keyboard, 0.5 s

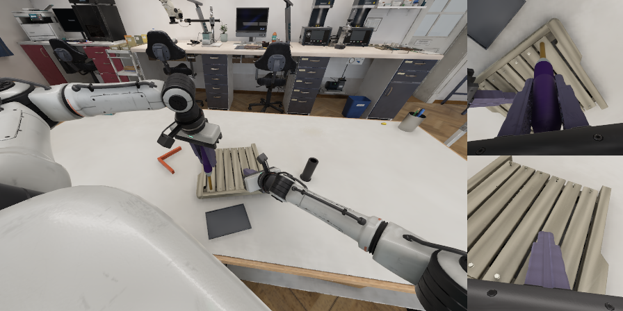R 56 503 454, -31 58 76, 92 0 38, 0. L -87 372 384, 10 97 22, -92 1 38, 30. Base. Head 38 42. Camera 1307, 0 67 74, 100 0 0

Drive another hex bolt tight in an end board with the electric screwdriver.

L> x10
